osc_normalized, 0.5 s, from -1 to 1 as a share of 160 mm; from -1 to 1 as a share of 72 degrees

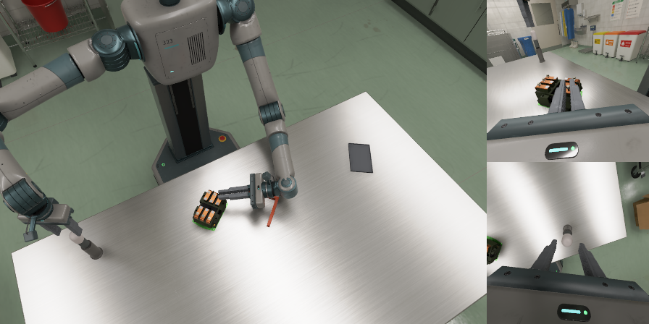R 488 -600 244, -1 1 -100, -50 -87 0, 56. L 538 -85 88, -46 -85 -25, -88 47 1, 11. Base. Camera 1089 -296 1293, -46 25 -85, 48 88 0

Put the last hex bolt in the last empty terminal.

[0.000, 0.000, 0.000, 0.000, 0.000, 0.000, 0.12, 0.000, -0.004, -0.015, 0.000, 0.000, 0.000, 1.00, 0.000, 0.000, 0.000]
